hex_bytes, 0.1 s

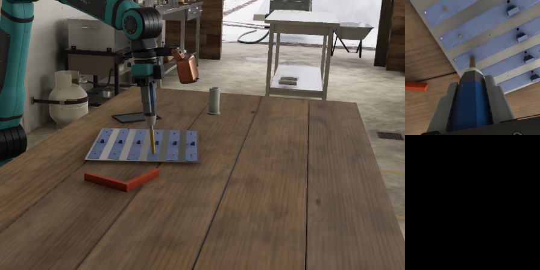R -132 358 1450, 10 99 -6, 23 4 97, 31. Base. Camera 502, 1 29 96, 100 -3 0

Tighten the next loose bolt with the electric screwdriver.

7D37EA7FC7E88527FFFFF800800800
